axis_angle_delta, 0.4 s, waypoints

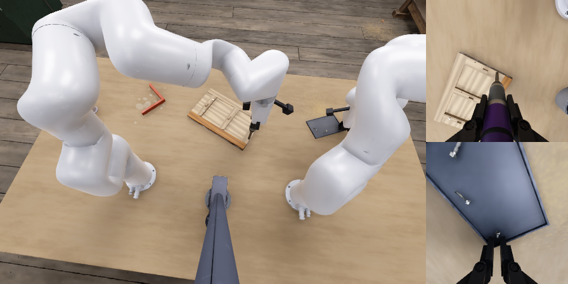R 394 -537 32, -2 -13 -99, 99 -14 0, 10. L 280 -106 181, 1 -4 -100, -100 0 -1, 29. Camera -100 7 785, 41 5 -91, 12 -99 0

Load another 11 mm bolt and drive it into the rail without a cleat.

right position: 0.0 0.0 0.0; rotation: -0.29 0.30 -0.91 0.1; gripper: 0.7
left position: -0.1 0.1 -0.2; rotation: 0.96 0.26 -0.08 0.7; gripper: 0.0
